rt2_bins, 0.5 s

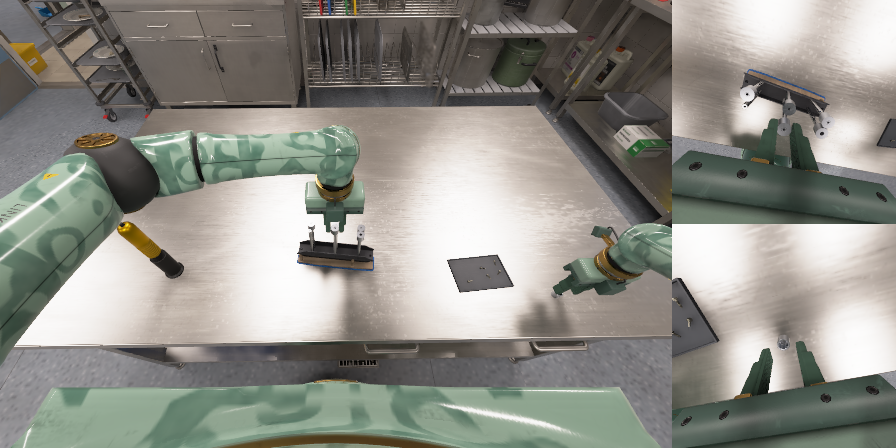R 360 -572 806, 0 2 -100, 0 -100 -2, 33. L 453 2 945, 0 0 -100, 1 -100 0, 18. Base. Head 0 55. Camera 117 -1 1432, 57 0 -82, 0 -100 0

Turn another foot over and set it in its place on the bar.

0 128 128 125 126 129 128 179 128 128 128 128 128 128 255 128 128 128 128 128
